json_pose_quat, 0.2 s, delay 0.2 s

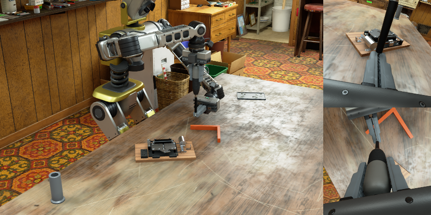R 452 -136 257, 0 0 -100, 100 0 0, 32. L 452 -128 89, 1 -99 -16, -100 -1 0, 2. Base. Camera 1278 -1694 853, -50 78 -38, 84 53 -2
{"right": {"position": [0.452, -0.136, 0.257], "rotation": [0.001, -0.707, -0.708, -0.002], "gripper": 0.032}, "left": {"position": [0.452, -0.128, 0.089], "rotation": [0.457, 0.539, -0.536, 0.461], "gripper": 0.002}, "base": [0.000, 0.000, 0.000]}

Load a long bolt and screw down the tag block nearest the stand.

{"right": {"position": [0.453, -0.136, 0.257], "rotation": [-0.001, -0.806, -0.593, 0.001], "gripper": 0.000}, "left": {"position": [0.451, -0.128, 0.089], "gripper": 0.000}}
